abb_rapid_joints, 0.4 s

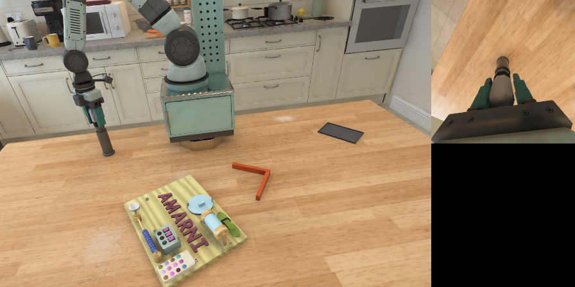R joints 93 32 9 132 -16 17 -30, 28 -378 149, 0 0 -100, 64 77 0, 43. Camera 945 -31 575, -84 8 -54, 13 99 -7
MoveAbsJ [92.9,31.8,8.7,132.2,-16.0,16.9,-30.4], vmax, fine, tool0;
g_MoveTo 43.1;

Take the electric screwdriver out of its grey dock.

g_MoveTo 28.7;
